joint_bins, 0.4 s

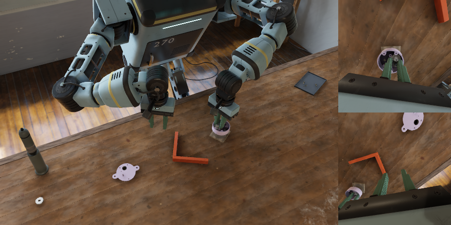R joints 93 48 -58 119 80 -108 -82, 448 -234 892, 0 0 -100, -57 -82 0, 36. L joints 131 10 -118 92 -78 63 4, 487 10 821, -1 -3 -100, -96 -29 2, 15. Torso joints 373. Base. Camera 1136 -537 1727, -62 31 -72, 44 90 1

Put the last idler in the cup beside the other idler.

128 128 128 128 128 128 128 84 128 131 128 132 127 128 123 35 128 128 128 128
